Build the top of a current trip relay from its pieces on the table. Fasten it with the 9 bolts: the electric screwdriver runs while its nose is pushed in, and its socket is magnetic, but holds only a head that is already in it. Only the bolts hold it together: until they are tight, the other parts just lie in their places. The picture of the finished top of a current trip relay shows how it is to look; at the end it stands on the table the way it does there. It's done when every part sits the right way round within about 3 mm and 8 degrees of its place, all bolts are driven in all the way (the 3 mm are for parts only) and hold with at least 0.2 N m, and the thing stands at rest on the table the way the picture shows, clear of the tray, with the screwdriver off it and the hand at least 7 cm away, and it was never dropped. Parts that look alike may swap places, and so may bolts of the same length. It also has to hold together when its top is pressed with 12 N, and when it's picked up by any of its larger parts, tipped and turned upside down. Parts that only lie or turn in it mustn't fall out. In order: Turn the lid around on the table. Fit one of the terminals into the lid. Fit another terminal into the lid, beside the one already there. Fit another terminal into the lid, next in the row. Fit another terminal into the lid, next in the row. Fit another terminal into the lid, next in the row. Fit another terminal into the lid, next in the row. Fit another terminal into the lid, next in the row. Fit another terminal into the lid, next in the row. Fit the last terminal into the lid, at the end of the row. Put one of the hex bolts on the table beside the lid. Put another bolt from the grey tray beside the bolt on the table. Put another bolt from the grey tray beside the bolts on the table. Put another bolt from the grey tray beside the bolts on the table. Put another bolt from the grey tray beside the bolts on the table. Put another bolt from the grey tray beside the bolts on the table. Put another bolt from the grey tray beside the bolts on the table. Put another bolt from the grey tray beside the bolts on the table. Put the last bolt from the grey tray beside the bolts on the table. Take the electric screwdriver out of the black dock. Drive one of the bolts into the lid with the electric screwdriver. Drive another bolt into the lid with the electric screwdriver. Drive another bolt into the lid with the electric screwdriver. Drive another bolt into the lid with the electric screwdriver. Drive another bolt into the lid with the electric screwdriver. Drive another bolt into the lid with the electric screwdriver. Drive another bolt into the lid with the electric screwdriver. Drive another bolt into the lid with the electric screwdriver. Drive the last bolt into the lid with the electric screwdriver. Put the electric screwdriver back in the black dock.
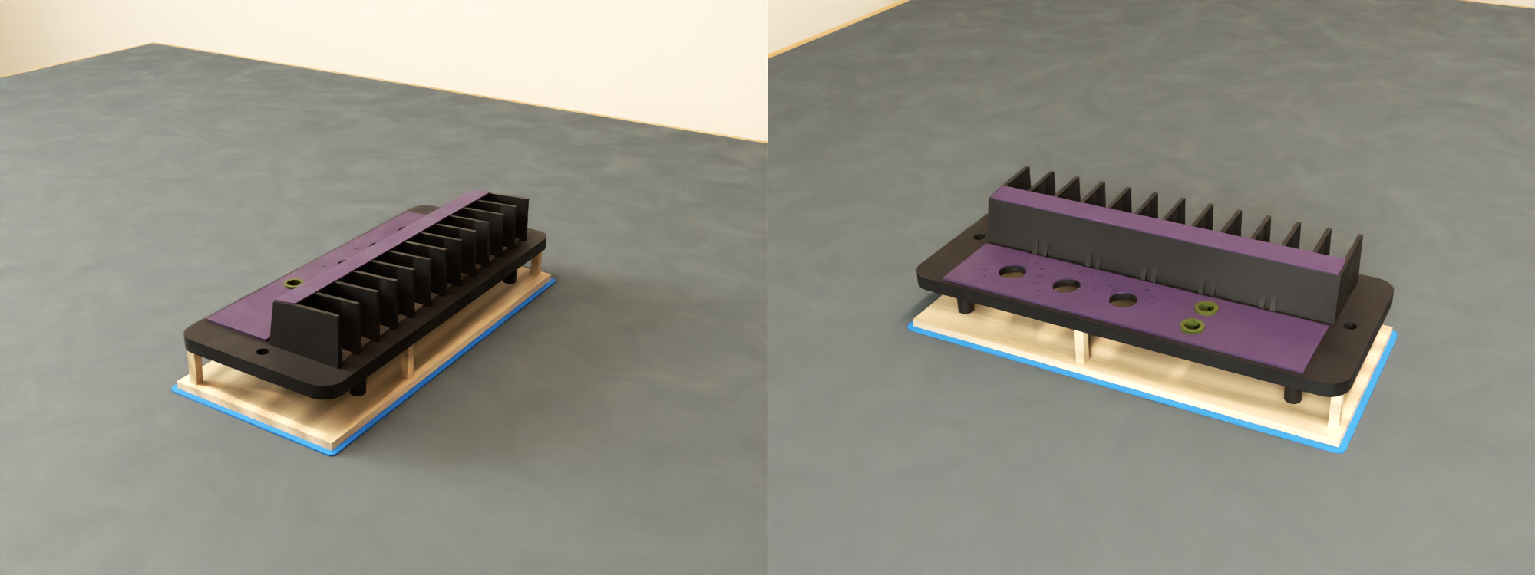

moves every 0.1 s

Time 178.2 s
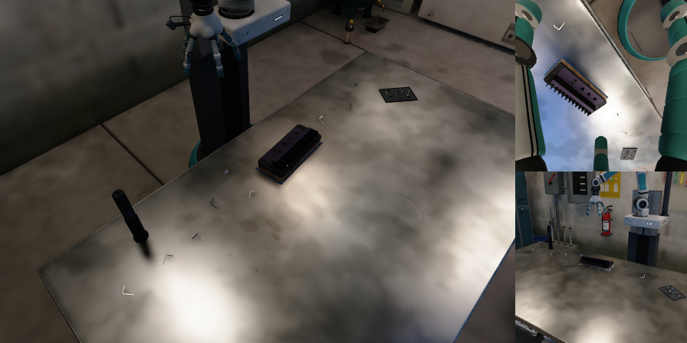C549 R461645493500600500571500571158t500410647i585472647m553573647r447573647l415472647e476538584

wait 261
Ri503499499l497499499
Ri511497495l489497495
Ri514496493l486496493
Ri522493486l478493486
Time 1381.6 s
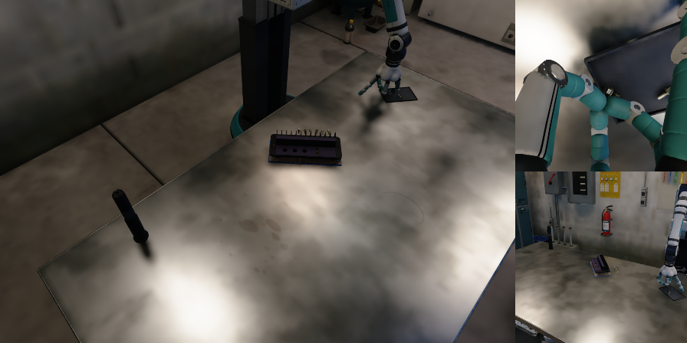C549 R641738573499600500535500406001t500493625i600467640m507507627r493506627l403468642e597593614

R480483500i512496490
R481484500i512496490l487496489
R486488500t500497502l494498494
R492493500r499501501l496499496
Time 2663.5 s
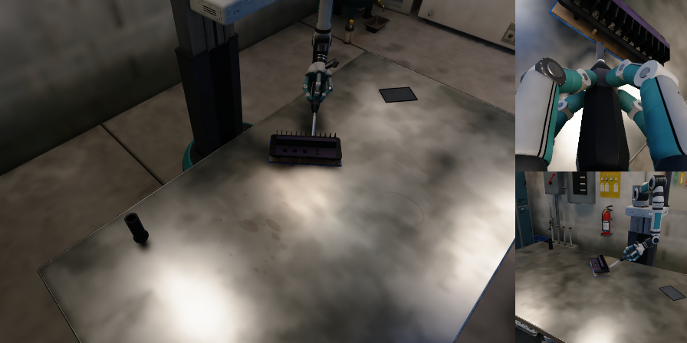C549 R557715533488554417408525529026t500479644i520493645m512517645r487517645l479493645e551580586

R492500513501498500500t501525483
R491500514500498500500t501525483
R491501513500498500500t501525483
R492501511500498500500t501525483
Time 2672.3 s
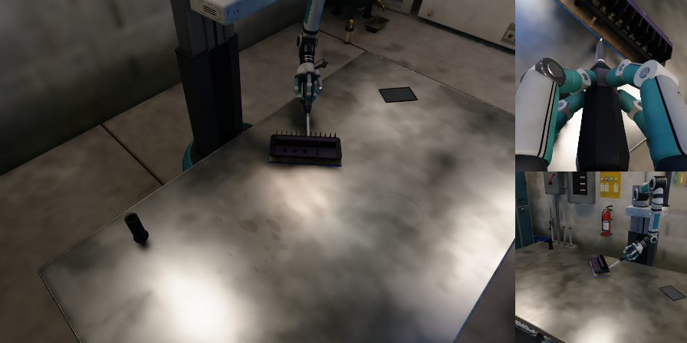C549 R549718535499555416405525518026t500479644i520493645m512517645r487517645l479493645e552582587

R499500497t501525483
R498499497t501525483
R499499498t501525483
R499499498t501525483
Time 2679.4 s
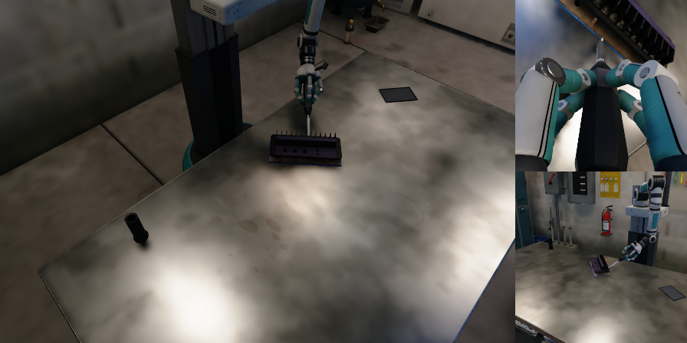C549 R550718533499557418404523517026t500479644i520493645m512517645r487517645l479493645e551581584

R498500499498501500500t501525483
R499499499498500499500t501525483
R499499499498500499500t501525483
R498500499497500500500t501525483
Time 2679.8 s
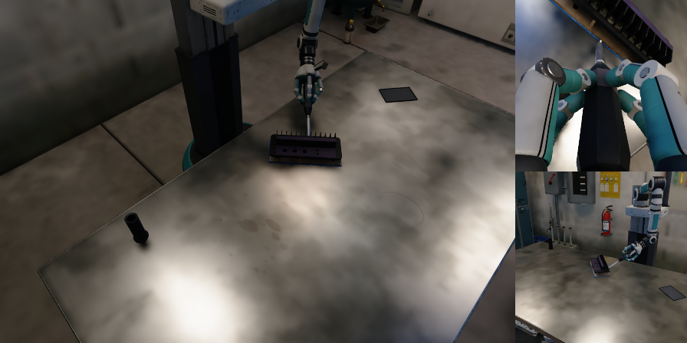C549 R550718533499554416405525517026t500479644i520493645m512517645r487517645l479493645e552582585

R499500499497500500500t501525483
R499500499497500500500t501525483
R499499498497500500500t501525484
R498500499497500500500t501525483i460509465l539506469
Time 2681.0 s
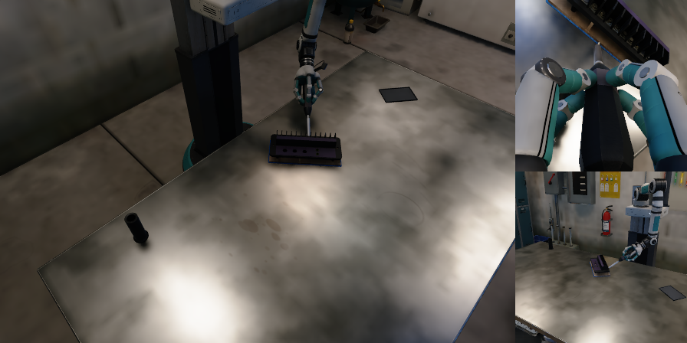C549 R549719533499550413404525516026t500479644i521493645m512517645r488517645l479493645e553586587

Rt501525483
Rt501525483
Rt501525483i460509465l539505470
Rt501525483
Rt501525483
Rt501525483i459510464
Rt501525483
Rt501525483
Rt501525483
Rt501525483
Rt501525483
Rt501525483
Rt501525483i459509464r528473470
Rt501525483
Rt501525483
Rt501525483
Rt501525483
Rt501525483
Rt501525483
Rt501525483
Rt501525483
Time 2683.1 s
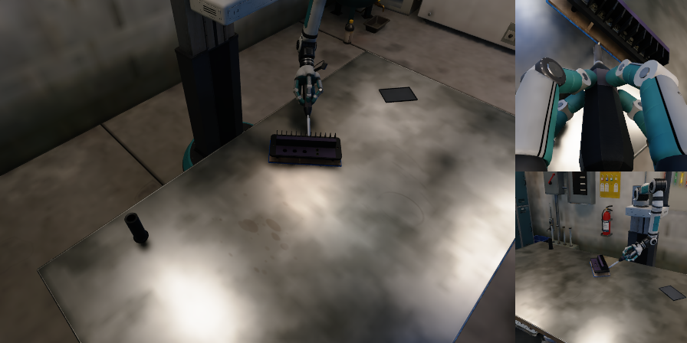C549 R549719533499550413404525515026t500479644i521493645m512517645r488517645l479493645e553586587

Rt501525483
Rt501525483
Rt501525483
Rt501525483
Rt501525483
Rt501525483
Rt501525483
Rt501525483
Rt501525483
Rt501525483
Rt501525483
Rt501525483
Rt501525483l539505471
Rt501525483
Rt501525483
Rt501525483
Rt501525483
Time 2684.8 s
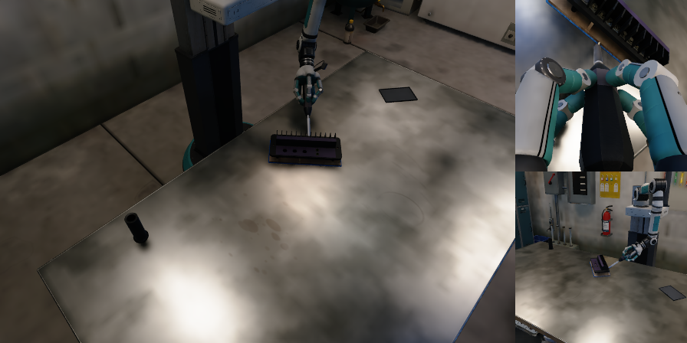C549 R549719533499550413404525515026t500479644i521493645m512517645r488517645l479493645e553586587

Rt501525483
Rt501525483
R499499499t501525483m474471470
R499499499498501500500t501525483i459510463
Rt501525483
R498499499498500500500t501526483r527473471
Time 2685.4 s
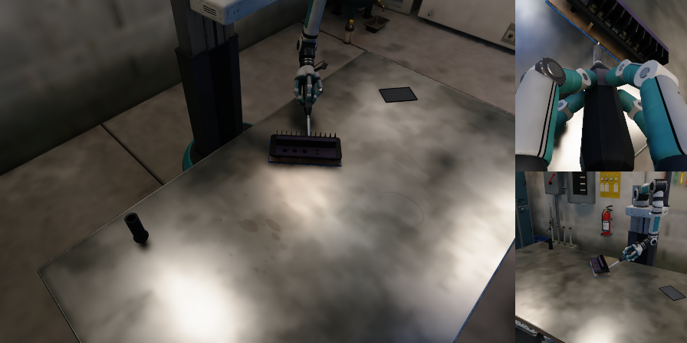C549 R549719533499549413405525516026t500479644i521493645m512517645r488517645l479493645e553586587

Rt501526483
R498499499t501526483
Rt501526483
Rt501526483
Rt501526483
Rt501526483
Rt501526483
Rt501526483l538505471
Rt501526483
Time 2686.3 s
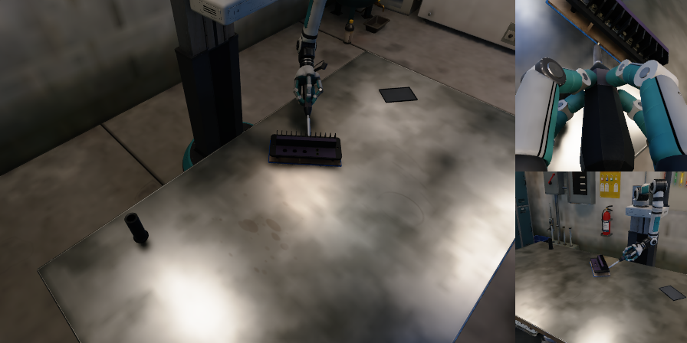C549 R549719533499549413404525515026t500479644i521493645m512517645r487517645l479493645e553587588

Rt501526483
Rt501526482
Rt501526482
Rt501526482
Rt501526482
Rt501526482
Rt501526483
Rt501526483i459509462
Rt501526482
Rt501526482
Rt501526483i459509463
Rt501526483
Rt501526483
Rt501526483l538504472
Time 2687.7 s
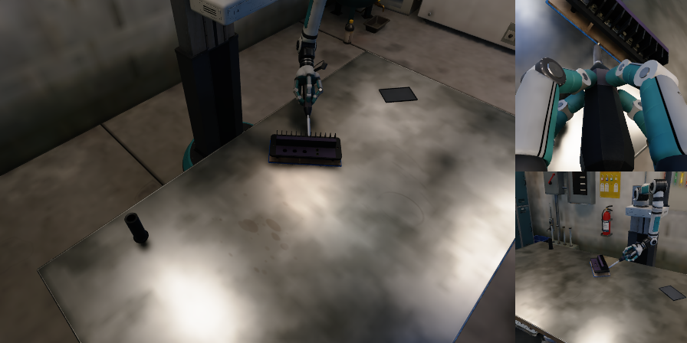C549 R549719533499549413404525515026t500479644i521493645m512517645r487517645l479493645e553587588

Rt501526482i459510462
Rt501526482
Rt501526483
Rt501526483m473472470
Rt501526483
Rt501526483
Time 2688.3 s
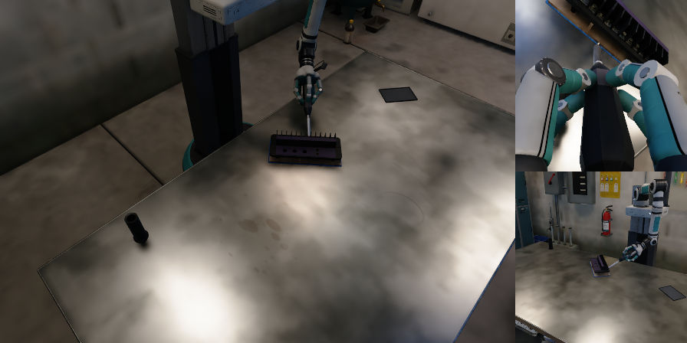C549 R549719533499549413404525515026t500479644i521493645m512517645r487517645l479493645e553587588

Rt501526482
Rt501526483
Rt501526483m474471470
Rt501526483l538505472
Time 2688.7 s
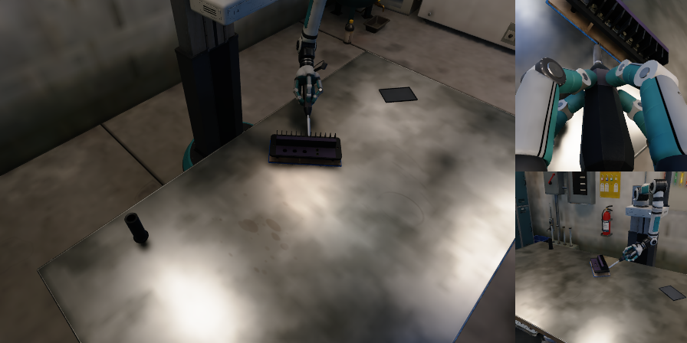C549 R549719533499549413404525515026t500479644i521493645m512517645r487517645l479493645e553587588

Rt501526483
Rt501526483
Rt501526483
Rt501526483r528474472
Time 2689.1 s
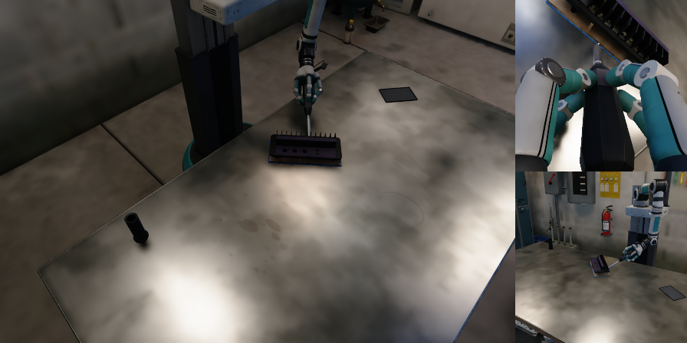C549 R549719533499549413404525515026t500479644i521493645m512517645r487517645l479493645e553587587

Rt501526483
Rt501526482
Rt501526482
Rt501526482
Rt501526482
Rt501526482
Rt501526482
Rt501526482
Rt501526482
Rt501526482
Rt501526482
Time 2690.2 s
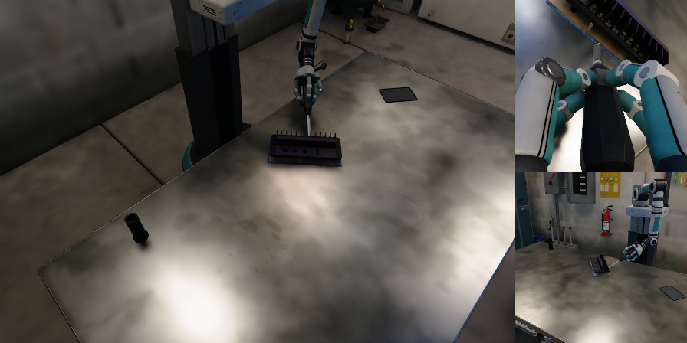C549 R549719533499549413404525515026t500479644i521493645m512517645r487517645l479493645e553587587

Rt501526482
R498497499500500500500t501526482
R498496499502500500500t501526482
R498495498504501500500t501526482i458509461
R498495499504501500500t501526482
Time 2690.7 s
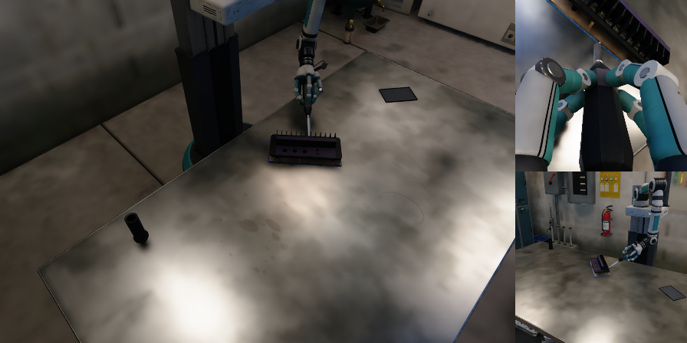C549 R549719533499551414404525516026t500479644i520493645m512517645r487517645l479493645e552584586

R498497500504500500500t501526482i459509462m474471469
R498497499504500500500t501526482
R499498499503500500500t501526483i459509463
R500498500502500500500t501526482m474471470
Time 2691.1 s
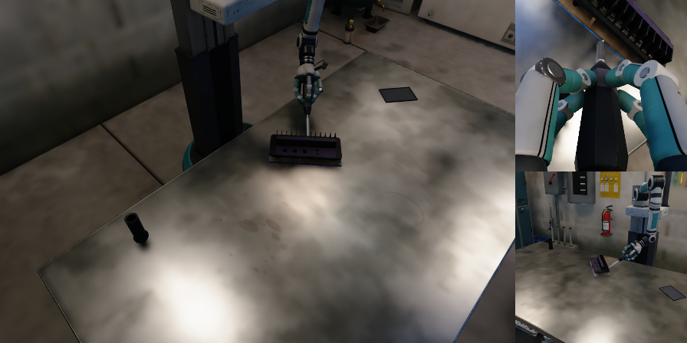C549 R549718533499557418404523518026t500479644i520493645m512517645r487517645l479493645e551580584

R500499501502501500500t501526482
R500499500502501499500t501526482
R499499500t501526482r528473471
R499500501501500500500t501526483
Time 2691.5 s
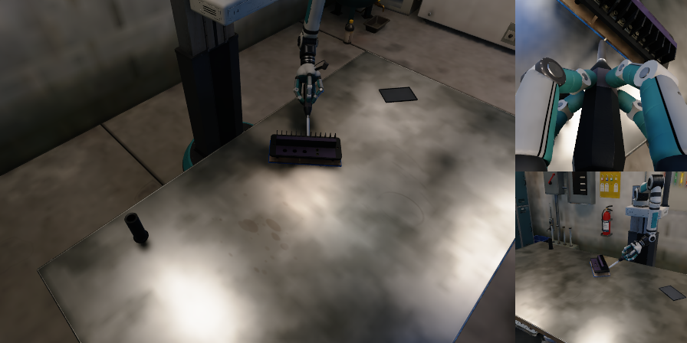C549 R549718533499559419405524519026t500479644i520493644m512517645r487517645l479493645e551579583

Rt501526483l539506471
Rt501526482m475471470
Rt501526482i460508464r529474470l539506470
Rt501526482
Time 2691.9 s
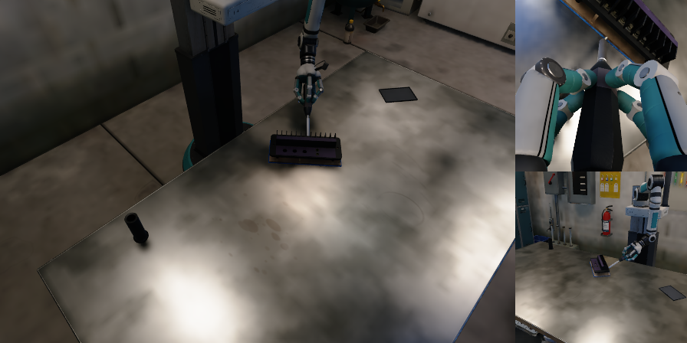C549 R549718533498559419405523519026t500479644i520494644m511517645r486517646l479493646e551580583

Rt501526483r530474470
Rt501526483l539507470
Rt501526483i460508465
Rt501526483
Rt501526483m476470471
Rt501526483
Rt501526483
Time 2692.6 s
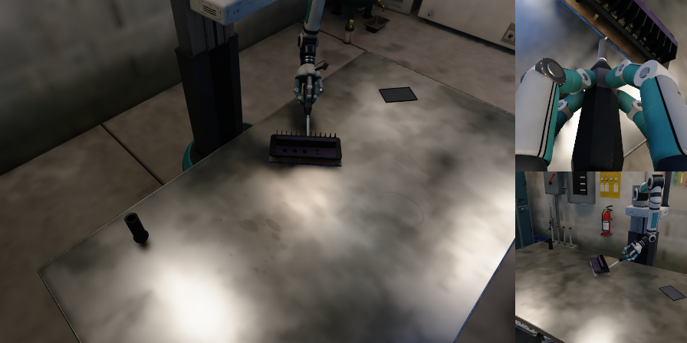C549 R549718533498559419405523519026t500479644i520493644m511517645r486517646l479493646e551580583

Rt501526482
Rt501526482l539507469
Rt501526482
Rt501526482
Rt501526482r530474469
Rt501526482
Rt501526482
Rt501526482
Rt501526483i460508466
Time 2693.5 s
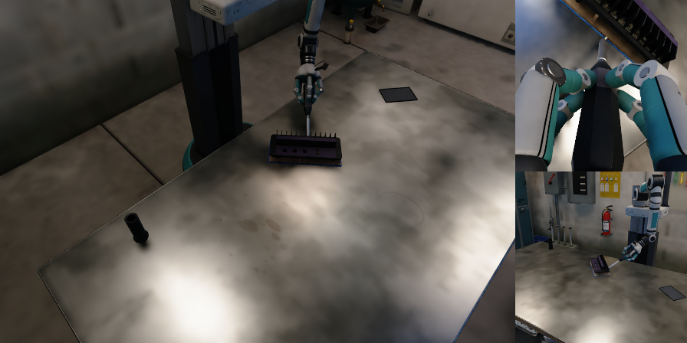C549 R549718533498559419405523519026t500479644i520493644m512517645r487517646l479493646e551580583

Rt501526483
Rt501526483
Rt501526483m476471471
Rt501526482
Rt501526482
Rt501526482l539507468
Rt501526482
Rt501526482
Rt501526482
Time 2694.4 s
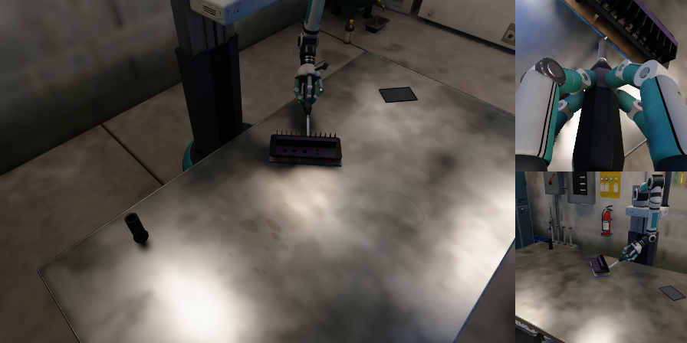C549 R549718533498559419405523519026t500479644i520493644m512517645r487518646l479493645e551580583

Rt501526482
Rt501526482
Rt501526482l540507468
hold
Rt501526483i460508467r529473469
Rt501526483
Rt501526483
Rt501526483
Rt501526483
Rt501526483m476471472
Rt501526483
Rt501526482r529473468
Rt501526482
Rt501526482i461508467l540507467
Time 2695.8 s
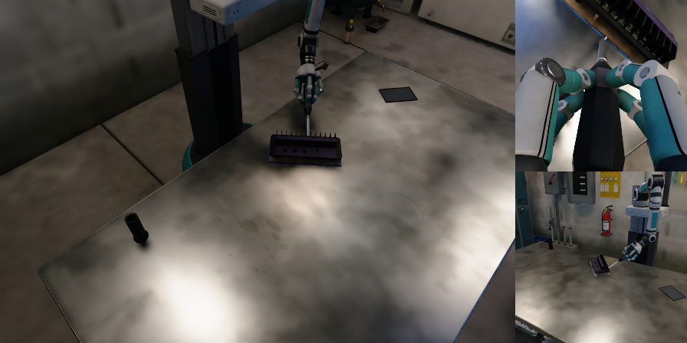C549 R549718533498559419405523519026t500479644i520493644m512516645r487518645l479493645e551580583

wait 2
Rl540506467
Rm475472472
Rt501526483
Rt501526483
R499497500t501526483
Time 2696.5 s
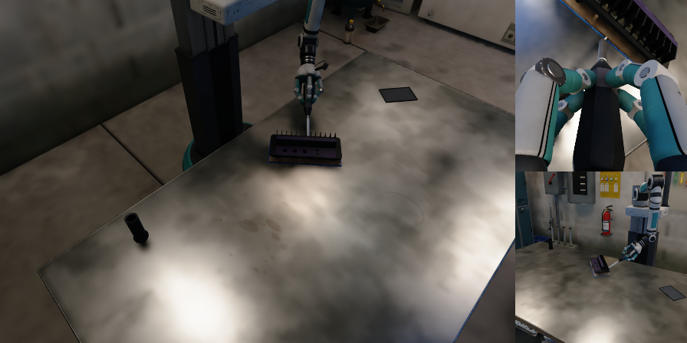C549 R549718533498559419405523519026t500479644i520493644m512516645r488518645l479493645e551580584

R499495499t501526483i461508468
R498495500r528472469
R498495501499500500500t501526482
R498496502498500500500t501526482
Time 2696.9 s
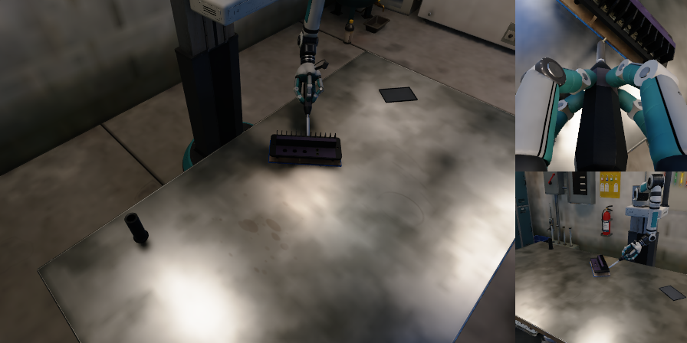C549 R549717533498559419405523519026t500479644i520493645m513516645r488518645l479493645e550578584

R499497503497500500500t501526482i460508466
R499497505497500500500t501526482
R499497508497500500500t501526482i460508467
R499497509t501526482
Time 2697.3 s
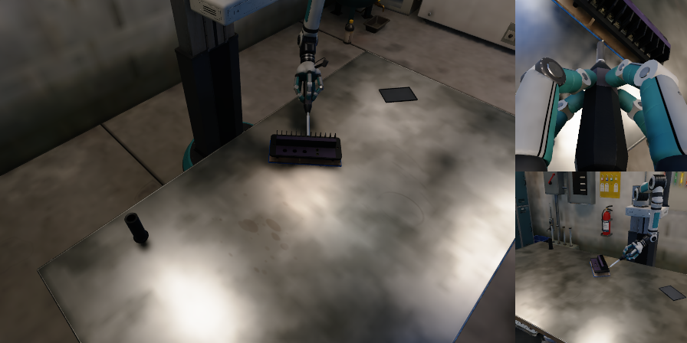C549 R549716534498556417405524518026t500479644i520493645m512516645r488518645l479493645e551580587

R499497510t501526482
R499497510t501526482
R499499509t501526482
R499499505t501526482l540505467
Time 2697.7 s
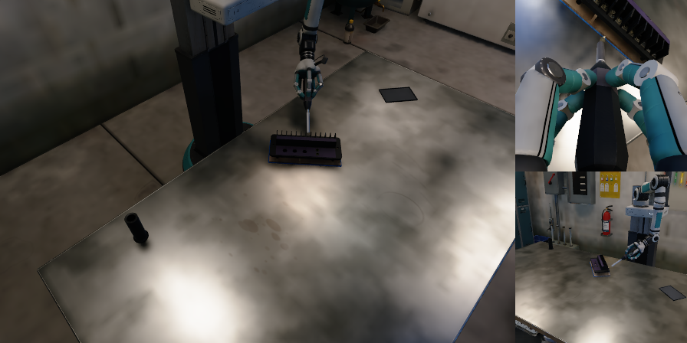C549 R549716539498555416405524518026t500479644i520493645m513516645r488518645l479493645e552580591

Rt501526482m474473472
Rt501526482
Rt501526482
Rt501526482
Rt501526482
Rt501526482
Rt501526482
Rt501526482
Rt501526482
Rt501526482
Rt501526482
Rt501526482
Rt501526482
Rt501526482
Rt501526482
hold
Rl541505467
Rt501526482i461508468
Rt501526482r527472469
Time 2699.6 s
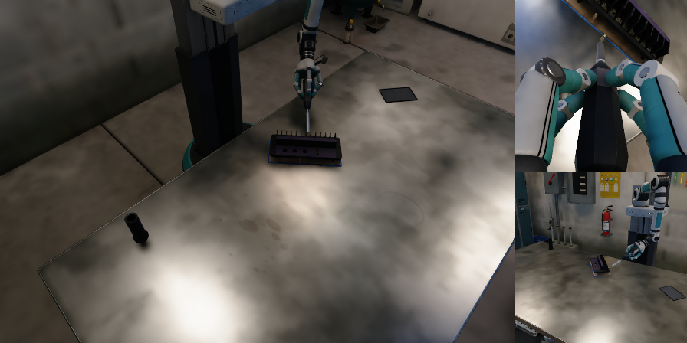C549 R549716539498555416405524518026t500479644i520493645m512516645r488517645l479493645e552580592

Rt501526482
Rt501526482i460508467
Rt501526482r528472469
Rt501526482
Rt501526482
Rt501526482
Rt501526482
Rt501526482l540506467
Rt501526482m475472473
Rt501526482
Rt501526482
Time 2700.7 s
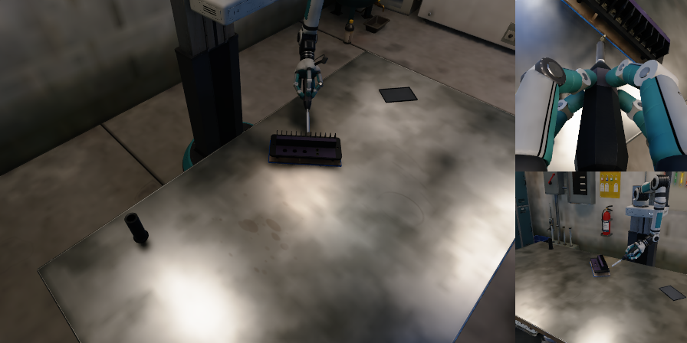C549 R549716539498555416405524518026t500479644i520493645m512517645r487517645l479493645e552580592

Rt501526482
Rt501526482
Rt501526482
Rt501526482
Rt501526482
Rt501526482
Rt501526482
Rt501526482
Rt501526482
Rt501526482i460508468
Rt501526482
Rt501526482i460508467l540507466
Rt501526482
Rt501526482
Rt501526482m475472472
R503499498500503499500t501526482
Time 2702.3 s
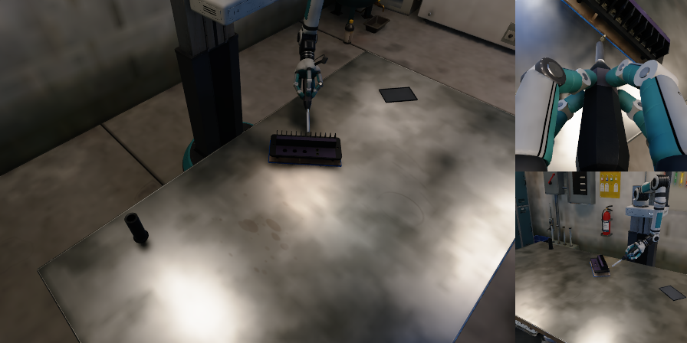C549 R549716539498555416405524518026t500479644i520493645m512517645r487517645l479493645e552580592

R508499495500507499500t501526482
R513499492500511499500t501526482
R515499490500513499500t501526482
R511500490500510500500t501526482
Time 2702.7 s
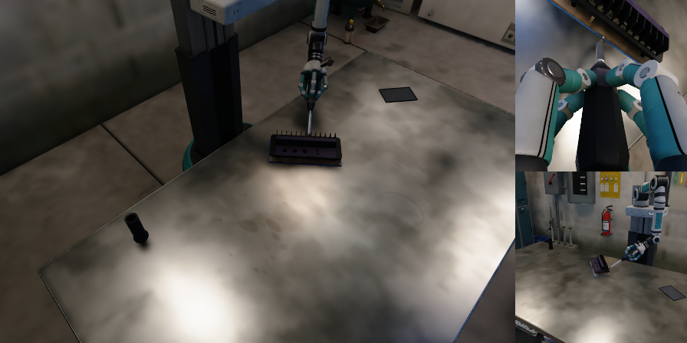C549 R554716536487555418408525531026t500479644i520493645m512517645r487517645l479493645e552580589

R504500493500505500500t501526482
R499500496500502499500t501526482
R499500497t501526482
Rt501526482
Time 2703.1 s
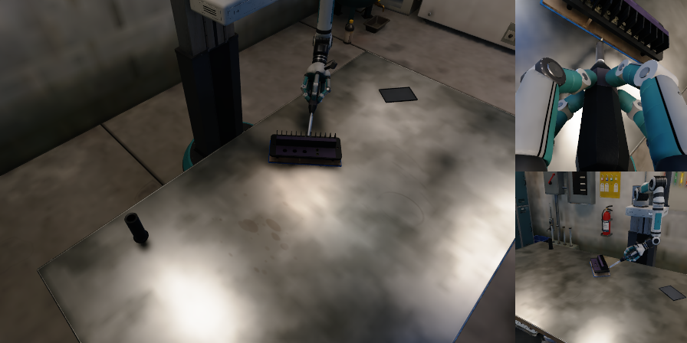C549 R556717534483555418410525536026t500479644i520493645m512517645r487517645l479493645e552582587

Rt501526482
Rt501526482
Rt501526482
Rt501526482l540507467
Rt501526482
Rt501526482
Rt501526482
Rt501526482
Rt501526482m476472472
Rt501526482
Rt501526482
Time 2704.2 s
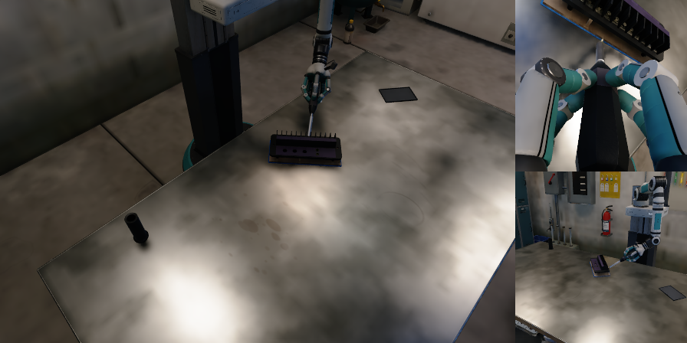C549 R556717534483555418410525536026t500479644i520493645m512517645r487517645l479493645e552582587

Rt501526482
Rt501526482m475472472
Rt501526482
Rt501526482
Rt501526482
Rt501526482
Rt501526482
Rt501526482
Rt501526482l540506467
Rt501526482
Rt501526482
Rt501526482
Rt501526482
Rt501526482
Rt501526482
Rt501526482
R498499500t501526482
R497500499t501526482
